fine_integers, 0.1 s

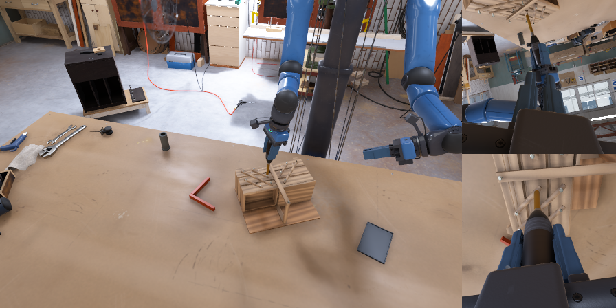R 595 -223 261, 4 -16 -99, 82 57 -6, 34. L 632 91 359, -4 -88 -47, 88 -25 40, 10. Base. Camera 1379 -141 948, -72 -21 -67, -27 96 -1
59533,-22291,26086,13926,26899,-1874,3353,63213,9094,35870,18431,10778,-6941,980,0,0,0

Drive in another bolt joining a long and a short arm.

59799,-22256,25959,13974,27071,-2214,2,63212,9062,35857,18434,10775,-6940,990,-14,-10,6
